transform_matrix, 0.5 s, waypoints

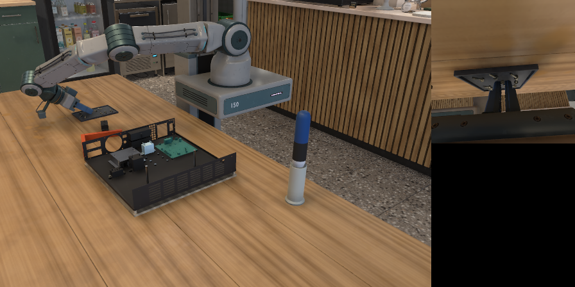R -250 -435 779, -4 79 -62, -100 -5 0, 6. Base. Camera 1146 -868 1304, -72 54 -43, 59 81 0
matrix: 0.029 -0.999 -0.042 -0.250 -0.617 -0.051 0.785 -0.435 -0.786 0.003 -0.618 0.779; gripper: 0.006
base: 0.000 0.000 0.000

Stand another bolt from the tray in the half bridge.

matrix: 0.070 -0.995 -0.076 -0.247 -0.661 -0.103 0.743 -0.436 -0.747 -0.002 -0.665 0.800; gripper: 0.000
